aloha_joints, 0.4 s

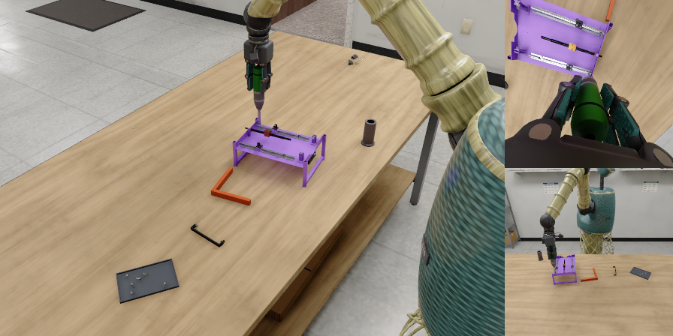R joints 140 15 -44 94 24 -48 -131, 623 -709 244, 2 -2 -100, 95 -32 2, 35. Torso joints 606. Base. Camera 414 646 946, 14 -78 -61, -99 -15 -3
[2.444, 0.258, -0.772, 1.641, 0.424, -0.845, -2.284, 0.31, 0.606, 0.000, 0.000, 0.000]

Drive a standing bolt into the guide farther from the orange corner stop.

[2.437, 0.262, -0.769, 1.638, 0.424, -0.845, -2.283, 0.00, 0.606, 0.000, 0.000, 0.000]
